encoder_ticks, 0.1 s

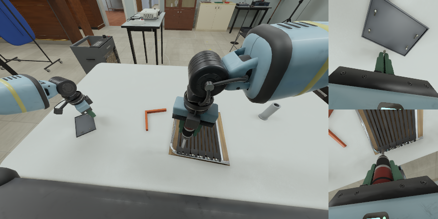R joints 141 24 -106 117 -71 76 100, 389 -58 203, -4 1 -100, -21 -98 0, 37. L joints 119 62 -112 85 95 -64 -21, 538 440 43, 7 -7 -100, 66 75 0, 2. Torso joints 393. Base. Head 5 50. Camera 196 7 532, 65 5 -76, 8 -100 0
3650,2317,847,3380,1238,2909,3185,37,3407,2755,771,3012,3128,1314,1815,2,393,0,0,2048,2103,2613

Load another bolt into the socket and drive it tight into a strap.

3628,2244,875,3283,1249,2933,3067,25,3423,2658,737,3002,3134,1206,2100,0,394,0,0,2048,2103,2613
